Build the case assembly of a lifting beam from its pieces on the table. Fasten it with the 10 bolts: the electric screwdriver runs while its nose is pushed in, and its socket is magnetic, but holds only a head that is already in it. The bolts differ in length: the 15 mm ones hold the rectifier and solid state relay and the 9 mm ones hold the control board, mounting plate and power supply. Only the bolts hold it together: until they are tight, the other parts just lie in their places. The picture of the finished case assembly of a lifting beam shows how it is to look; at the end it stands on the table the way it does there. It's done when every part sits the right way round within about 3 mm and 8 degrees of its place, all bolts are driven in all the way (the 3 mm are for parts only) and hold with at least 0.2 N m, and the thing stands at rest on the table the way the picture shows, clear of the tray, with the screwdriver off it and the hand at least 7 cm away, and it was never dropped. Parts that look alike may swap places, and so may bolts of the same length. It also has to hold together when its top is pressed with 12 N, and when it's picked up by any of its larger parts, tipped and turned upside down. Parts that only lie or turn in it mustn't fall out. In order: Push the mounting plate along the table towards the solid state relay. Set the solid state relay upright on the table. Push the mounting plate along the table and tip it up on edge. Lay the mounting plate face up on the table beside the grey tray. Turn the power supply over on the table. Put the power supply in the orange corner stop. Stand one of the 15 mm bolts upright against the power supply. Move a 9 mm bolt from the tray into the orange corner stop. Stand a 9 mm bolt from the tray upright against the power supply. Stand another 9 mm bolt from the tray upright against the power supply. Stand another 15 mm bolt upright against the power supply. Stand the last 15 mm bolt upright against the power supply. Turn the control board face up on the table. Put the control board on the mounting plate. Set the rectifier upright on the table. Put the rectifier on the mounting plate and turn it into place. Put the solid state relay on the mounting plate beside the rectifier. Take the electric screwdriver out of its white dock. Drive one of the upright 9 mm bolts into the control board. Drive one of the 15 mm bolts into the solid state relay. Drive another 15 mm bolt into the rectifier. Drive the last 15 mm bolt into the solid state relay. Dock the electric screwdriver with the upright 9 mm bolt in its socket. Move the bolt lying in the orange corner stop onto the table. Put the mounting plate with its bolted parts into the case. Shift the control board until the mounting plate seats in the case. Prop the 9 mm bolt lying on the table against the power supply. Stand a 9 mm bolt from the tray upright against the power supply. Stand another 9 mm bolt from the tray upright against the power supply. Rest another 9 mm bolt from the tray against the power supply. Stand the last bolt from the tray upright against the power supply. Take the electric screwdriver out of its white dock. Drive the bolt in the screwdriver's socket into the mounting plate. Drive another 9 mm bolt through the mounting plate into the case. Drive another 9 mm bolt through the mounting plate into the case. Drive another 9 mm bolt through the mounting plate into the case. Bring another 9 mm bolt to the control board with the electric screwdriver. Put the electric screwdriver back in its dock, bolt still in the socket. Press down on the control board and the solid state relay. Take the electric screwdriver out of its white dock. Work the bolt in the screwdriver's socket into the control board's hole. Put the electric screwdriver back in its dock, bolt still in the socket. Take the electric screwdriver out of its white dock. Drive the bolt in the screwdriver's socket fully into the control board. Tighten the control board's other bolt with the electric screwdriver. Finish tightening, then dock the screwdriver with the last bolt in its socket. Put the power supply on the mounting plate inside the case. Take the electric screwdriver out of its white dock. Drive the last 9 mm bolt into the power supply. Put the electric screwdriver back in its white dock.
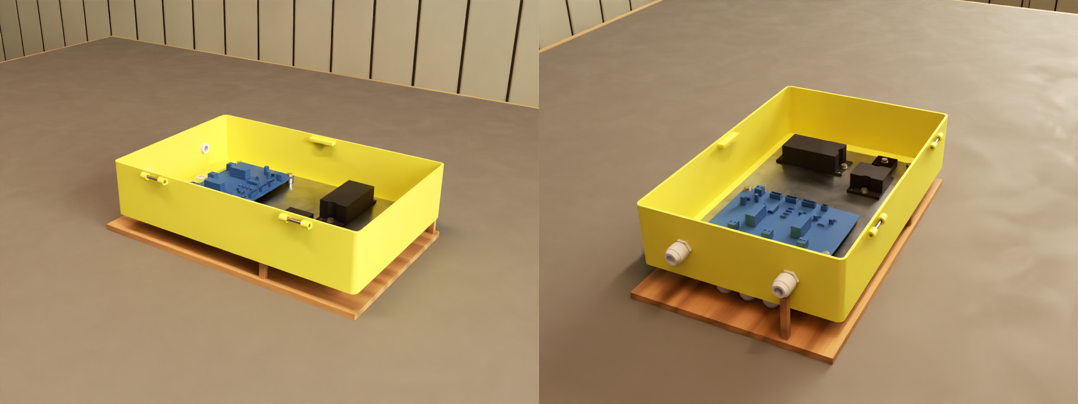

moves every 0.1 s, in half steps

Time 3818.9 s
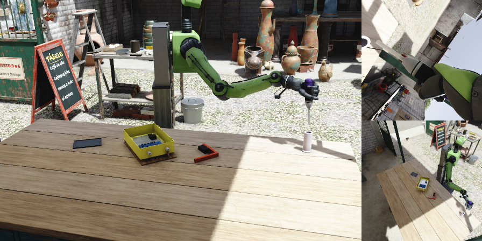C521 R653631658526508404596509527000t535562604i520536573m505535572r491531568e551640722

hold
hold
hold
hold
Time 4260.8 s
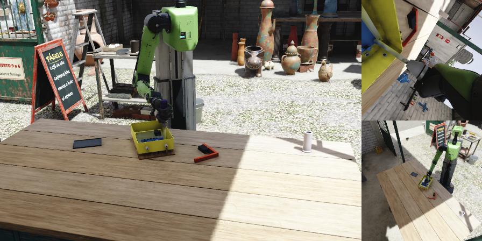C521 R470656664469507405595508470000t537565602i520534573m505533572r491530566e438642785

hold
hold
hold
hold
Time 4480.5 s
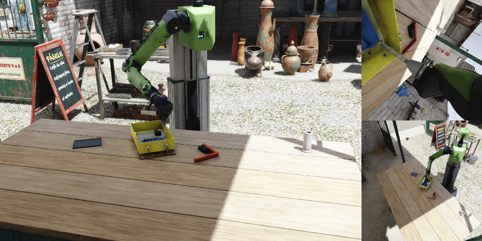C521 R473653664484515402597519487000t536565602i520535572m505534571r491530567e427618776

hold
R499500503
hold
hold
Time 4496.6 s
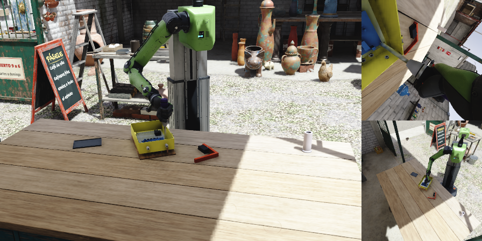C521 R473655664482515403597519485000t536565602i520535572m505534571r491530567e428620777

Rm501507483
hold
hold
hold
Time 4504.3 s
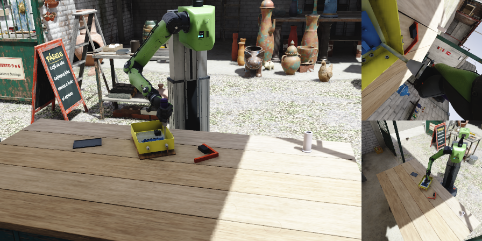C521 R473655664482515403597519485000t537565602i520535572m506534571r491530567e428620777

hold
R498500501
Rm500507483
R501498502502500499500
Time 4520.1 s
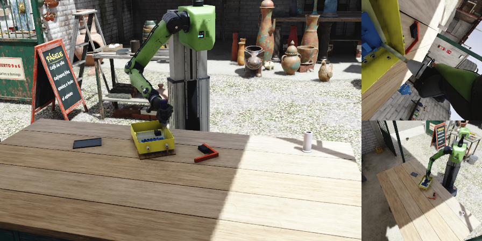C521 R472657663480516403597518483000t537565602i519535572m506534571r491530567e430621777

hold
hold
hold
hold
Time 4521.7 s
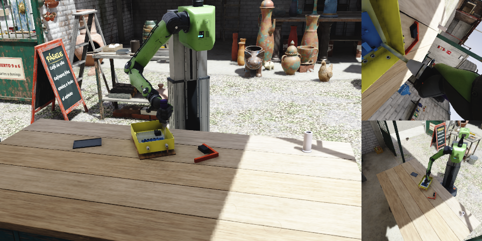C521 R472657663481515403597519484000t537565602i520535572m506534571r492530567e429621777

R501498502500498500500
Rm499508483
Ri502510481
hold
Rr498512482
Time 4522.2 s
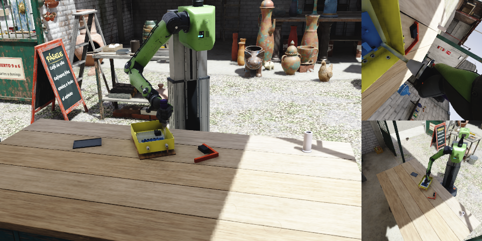C521 R472657663482515403597518484000t537565602i520535572m505534571r491530567e429621777

hold
hold
hold
Rm500508483
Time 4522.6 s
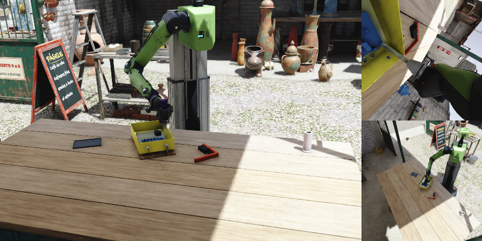C521 R472657663482515403597518484000t537565602i520535572m505534571r491530567e429621777

hold
hold
hold
hold
hold
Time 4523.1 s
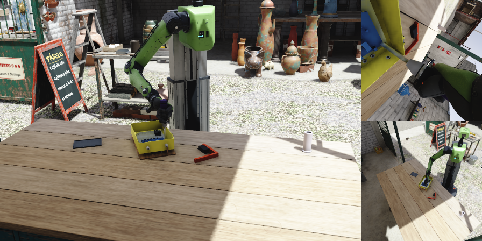C521 R472657663482515403597518484000t537565602i520535572m505534571r491530567e429621777

R501498502
hold
hold
hold
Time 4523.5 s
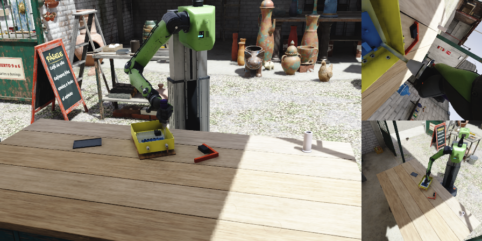C521 R472657663482515403597519484000t537565602i520535572m505534571r491530567e429621777

Ri501510481r499512482
Rm501508483
hold
hold
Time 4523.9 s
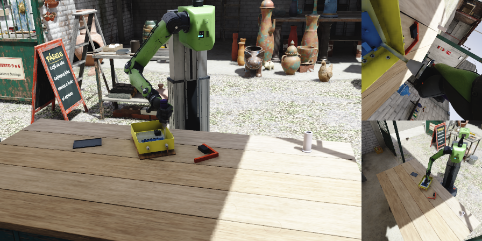C521 R473657663482515403597519484000t537565602i519535572m506534571r491530567e429621777

hold
hold
hold
Ri502510481
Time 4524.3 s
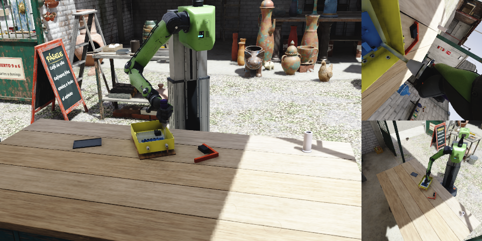C521 R473657663482515403597519484000t537565602i519535572m506534571r491530567e429621777

Rm500508483
hold
hold
hold
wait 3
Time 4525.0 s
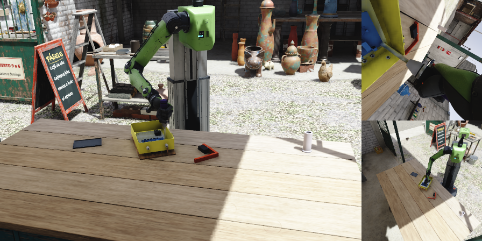C521 R472657663482515403597519484000t537565602i519535572m506534571r491530567e429621777

hold
hold
hold
hold
Rm499508484
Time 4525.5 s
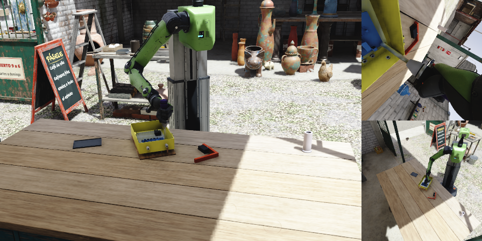C521 R472657663482515403597519484000t537565602i519535572m506534571r491530567e429621777

hold
hold
hold
hold
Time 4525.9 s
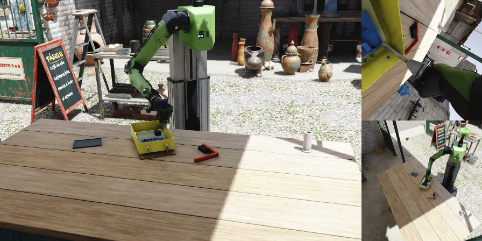C521 R473657663482515403597519484000t537565602i519535572m505534571r491530567e429621777

hold
Rm500508483
hold
hold
hold
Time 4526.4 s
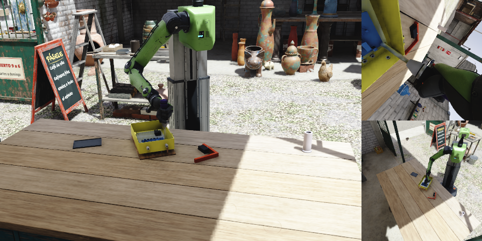C521 R473657663482515403597519484000t537565602i519535572m505534571r491530567e429621777

hold
Rr500512481
hold
hold
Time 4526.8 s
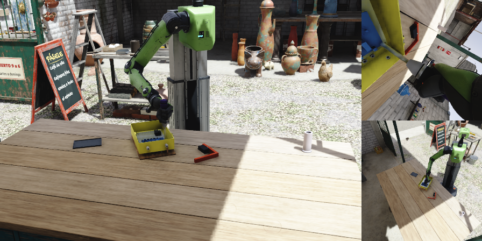C521 R472657663482515403597519484000t537565602i519535572m505534571r492530567e429621777

Rm501508483
Ri503510481
Rr499512482
hold
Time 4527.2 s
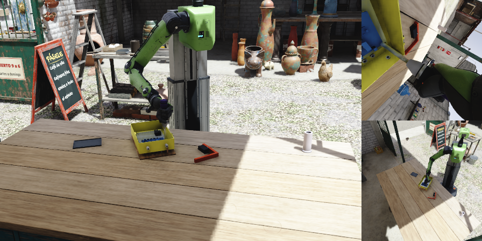C521 R472656663482515403597519485000t537565602i520535572m506534571r492530567e429621777

hold
Rm500508483
Ri502510481
hold
Rr498512482
hold
hold
hold
Rm499508483
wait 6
Rt497509495i501510481m500508483
hold
hold
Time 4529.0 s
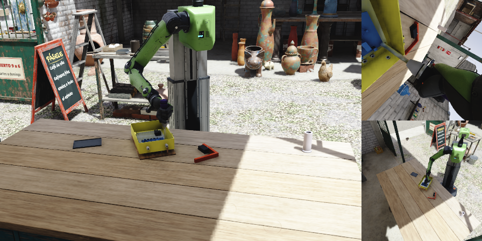C521 R472657663482515403597519484000t537565602i519535572m505534571r491530567e429621777

Rr499512482
Rt497509494
hold
hold
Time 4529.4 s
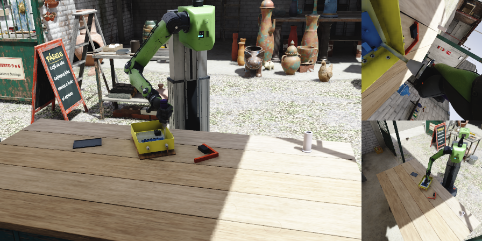C521 R472657663482515403597519484000t536565602i519535572m505534571r491530567e429621777

Ri502510481
Rm501508483
R500502500
R499506498500502500500
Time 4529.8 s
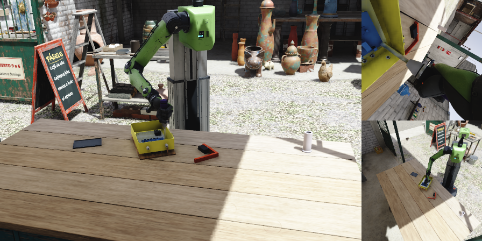C521 R473656663482515403597518484000t536565602i519535572m506534571r491530567e429621777

R498510496501504502500
R497512495
R497510495500502500500
hold
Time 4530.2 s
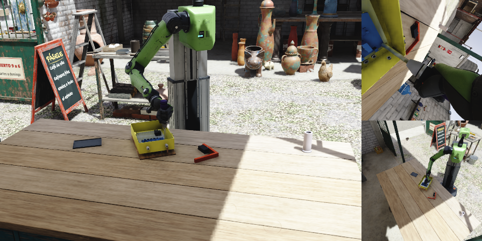C521 R472657663480516403597519483000t536565602i519535572m506534571r491530567e430622777

hold
Rm500508483
hold
hold
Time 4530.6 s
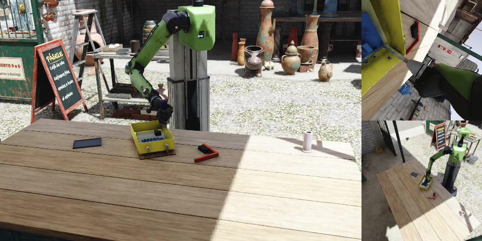C521 R472657663480516403597518483000t536565602i519535572m506534571r491530567e430622777

Ri503510481
hold
hold
Rt497508495
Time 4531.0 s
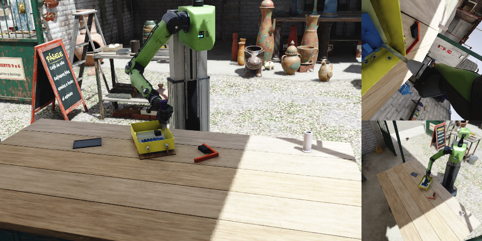C521 R472658663480516403597518483000t537565602i520535572m506534571r491530567e430622777

hold
hold
Rr500512482
hold
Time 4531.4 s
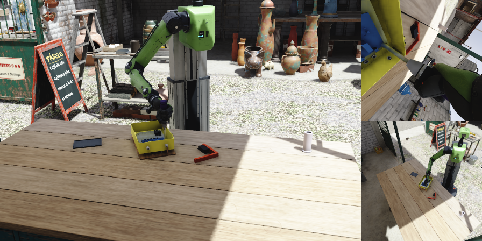C521 R472657663480516403597518483000t537565602i520535572m506534571r491530567e430622777

R500508496
Rr499512482
Ri502510481
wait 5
Rt497508494m499508483
hold
hold
R500506496
R501502497
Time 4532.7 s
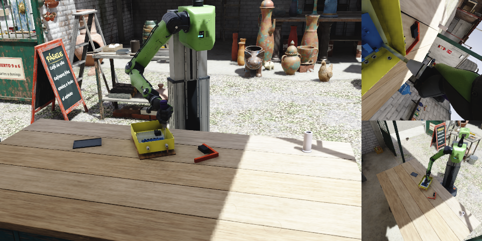C521 R472658663480516403597518483000t536566601i520535572m505534571r491530567e430622777

R502498499498498501500t497507496m500508483r498512482
R503498501
R501498502498498501500
R501500502
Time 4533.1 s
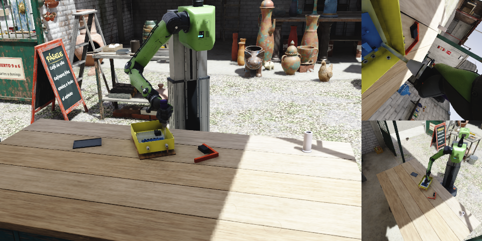C521 R472657663481515403597519484000t536566601i520535572m505534571r491530567e429621777

Rr499512482
Rt497507496
hold
hold
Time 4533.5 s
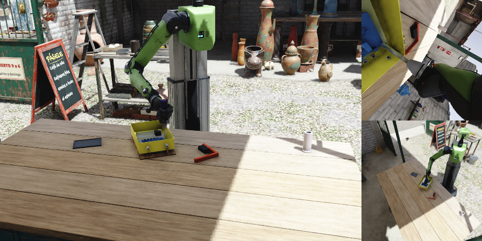C521 R472657663481515403597519484000t536565601i520535572m505534571r491530567e429621777

Rm501508483
hold
hold
hold
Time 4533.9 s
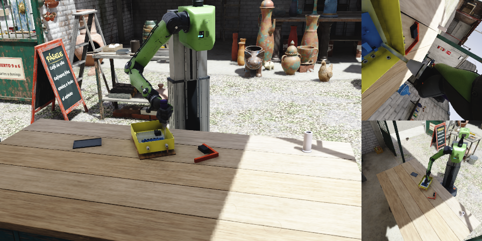C521 R472657663481515403597519484000t536565601i520535572m506534571r491530567e429621777

hold
hold
hold
Rm500508483
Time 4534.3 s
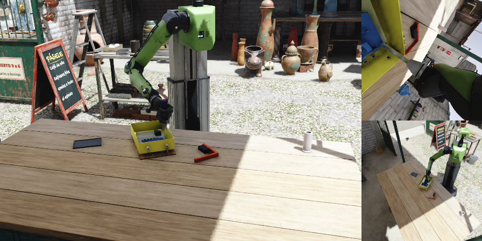C521 R472657663481515403597519484000t536565601i520535572m506534571r491530567e429621777

hold
hold
hold
hold
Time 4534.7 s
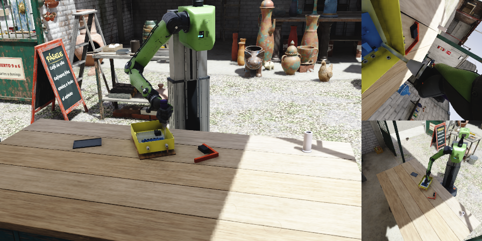C521 R472657664481515403597519484000t536565601i520535572m506534571r491530567e429621777

hold
hold
hold
hold
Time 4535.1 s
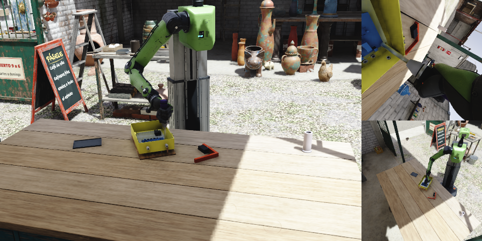C521 R472657664481515403597519484000t536565601i520535572m506534571r491530567e429621777

Ri501510481
hold
hold
hold
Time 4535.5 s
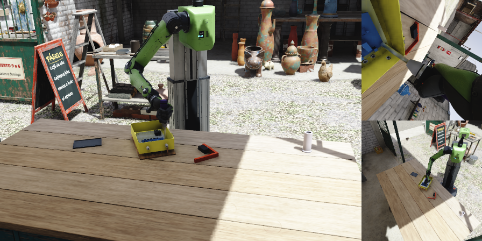C521 R472657664481515403597519484000t536566601i519535572m506534571r491530567e429621777

Rr500512482
hold
Ri502510481
Rr499512482
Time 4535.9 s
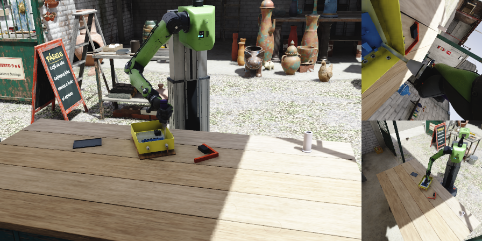C521 R472657664481515403597519484000t536565601i519535572m506534571r491530567e429621777

hold
Rm500508483
hold
hold
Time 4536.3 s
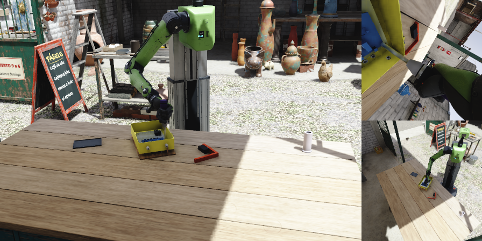C521 R472657664481515403597519484000t536565601i519535572m505534571r491530567e429621777

Rt498508496
hold
hold
hold
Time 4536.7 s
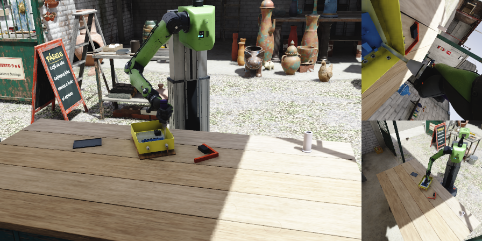C521 R472657664481515403597519484000t537565603i519535572m505534571r491530567e429621777

Ri503510481
hold
hold
hold
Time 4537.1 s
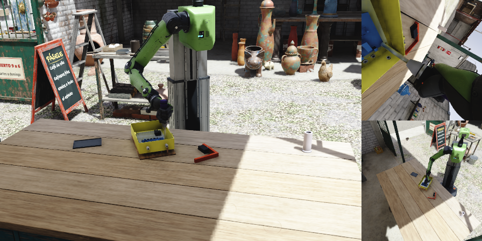C521 R472657664481515403597519484000t537565603i520535572m505534571r491530567e429621777

Rt497508494
hold
hold
hold
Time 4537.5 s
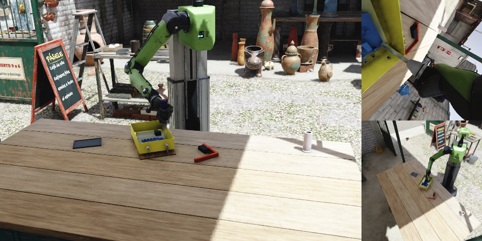C521 R472657664481515403597519484000t537566601i520535572m505534571r491530567e429621777

Rr498512482
Ri502510481
hold
hold
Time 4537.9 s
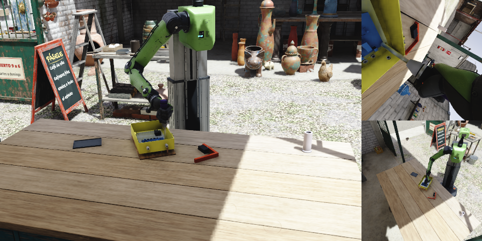C521 R472657664481515403597519484000t537566601i520535572m505534571r491530567e429621777

R501498502r499512482
R501496502
R501494502500498500500
R501492502
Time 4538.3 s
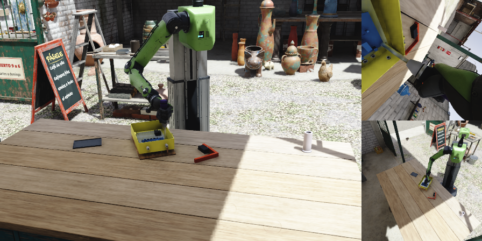C521 R472657663482515403597519485000t537566601i520535572m506534571r491530567e429621777

R502490504t497507496
R504486503
R502484504503498501500
R500484504503498501500
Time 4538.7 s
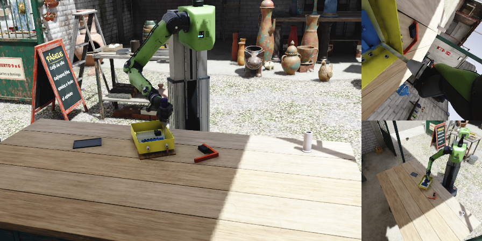C521 R473655664482515403597519485000t537565601i520535572m506534571r491530567e428620777

R501484502502496499500
R501484502
R501488502
hold
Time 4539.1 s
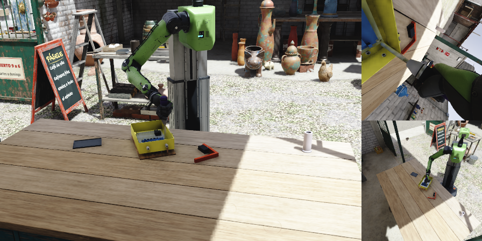C521 R473652663484515402597519487000t537565601i520535572m506534571r491530567e426618776

hold
hold
hold
Ri501510481m499508483
hold
hold
hold
hold
hold
Ri502510481m500508483
hold
hold
hold
hold
hold
Rm501508483
hold
hold
hold
hold
Ri503510481
hold
Rr500512482
Rm500508483
hold
hold
Ri502510481r499512482
hold
hold
Rm499508483
hold
Rr498512482
hold
hold
hold
hold
hold
Rm500508483
hold
hold
hold
hold
hold
Rr499512483
Ri501510481
hold
Rm501508483
hold
hold
Ri502510481
hold
hold
hold
Rm500508483
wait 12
Ri503510481m499508483
Rr500512482
hold
hold
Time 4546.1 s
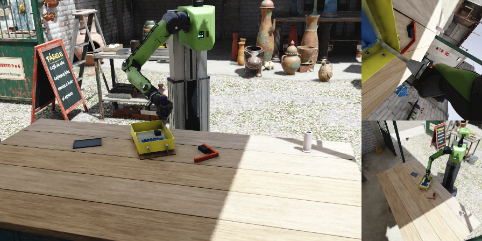C521 R473652663484515402597519487000t537565602i520535572m506534571r491530567e426618776

Rr499512482
Ri502510481
hold
Rm500508483
hold
hold
hold
hold
hold
Rt497507496
Rr498512482
hold
hold
hold
hold
Rm501508483
hold
Rr499512482
hold
hold
hold
Rm500508483
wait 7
R501500502m499508483
R506508499500504500500
R510512498501508502500
R514508496503508501500
